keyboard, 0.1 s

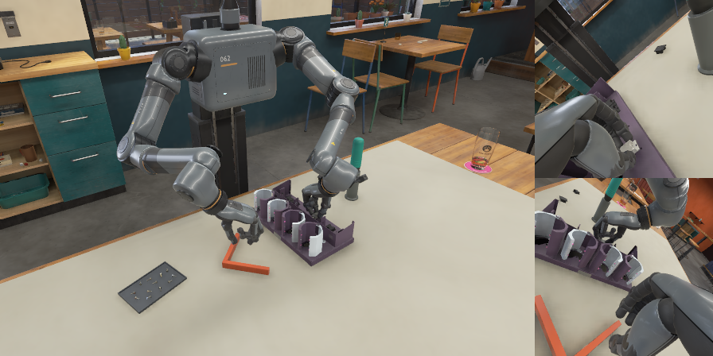R -73 619 733, 0 100 0, 97 0 23, 23, tips 17 27 123, 25 66 125, 6 66 125, -13 40 67. L 151 683 930, 0 100 0, 52 0 -85, 11, tips 17 -35 123, 25 -63 125, 6 -62 124, -14 -43 56. Base. Camera 731, -1 51 86, 100 1 0

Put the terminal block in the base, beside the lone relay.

L> f3 w1 x11
